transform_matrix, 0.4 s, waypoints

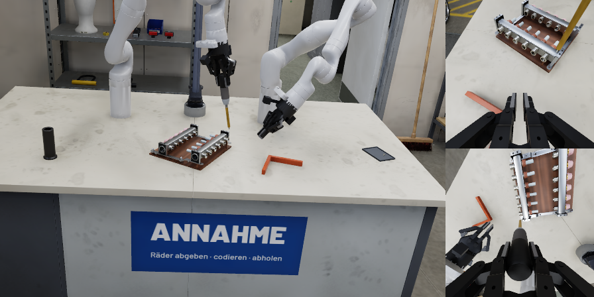R 365 95 1040, 2 20 -98, -65 -74 -16, 31. L 430 260 866, 10 -62 -78, -99 -16 0, 11. Camera 2093 -18 1566, -90 7 -42, 4 100 7
right matrix: 0.760 -0.650 0.016 0.365 -0.639 -0.742 0.201 0.095 -0.118 -0.163 -0.980 1.040; gripper: 0.031
left matrix: 0.124 -0.987 0.101 0.430 -0.772 -0.160 -0.615 0.260 0.623 -0.002 -0.782 0.866; gripper: 0.011

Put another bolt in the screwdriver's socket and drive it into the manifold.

right matrix: 0.704 -0.710 0.006 0.336 -0.710 -0.704 0.016 0.093 -0.007 -0.016 -1.000 1.034; gripper: 0.001
left matrix: 0.356 -0.902 0.245 0.457 -0.743 -0.433 -0.511 0.298 0.567 0.000 -0.824 0.864
